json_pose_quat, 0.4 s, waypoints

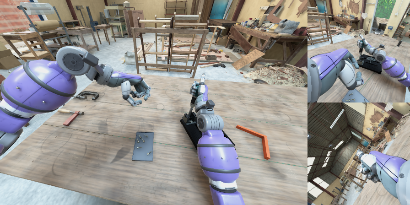R 651 -70 247, 64 76 13, 75 -65 11, 0, tips 54 100 78, 22 35 61, 5 32 59, -11 29 56. L 440 97 270, -32 -53 -78, -87 49 2, 4, tips 18 -33 106, 18 -61 108, 6 -43 74, -10 -40 66. Base. Head 10 42. Camera 182 15 514, 73 13 -67, 18 -98 0
{"right": {"position": [0.651, -0.070, 0.247], "rotation": [0.281, -0.583, -0.312, -0.696], "gripper": 0.000, "thumb": [0.054, 0.100, 0.078], "index": [0.022, 0.035, 0.061], "middle": [0.005, 0.032, 0.059], "ring": [-0.011, 0.029, 0.056]}, "left": {"position": [0.440, 0.097, 0.270], "rotation": [0.288, 0.478, -0.815, 0.158], "gripper": 0.004, "thumb": [0.018, -0.033, 0.106], "index": [0.018, -0.061, 0.108], "middle": [0.006, -0.043, 0.074], "ring": [-0.010, -0.040, 0.066]}, "base": [0.000, 0.000, 0.000], "head": [0.178, 0.734]}

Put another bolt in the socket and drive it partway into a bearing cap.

{"right": {"position": [0.649, -0.070, 0.292], "rotation": [0.280, -0.578, -0.310, -0.701], "index": [0.022, 0.038, 0.060], "middle": [0.005, 0.036, 0.056], "ring": [-0.011, 0.032, 0.053]}, "left": {"position": [0.422, 0.081, 0.198], "rotation": [0.237, 0.311, -0.914, 0.109], "thumb": [0.017, -0.033, 0.106], "middle": [0.006, -0.043, 0.073]}}
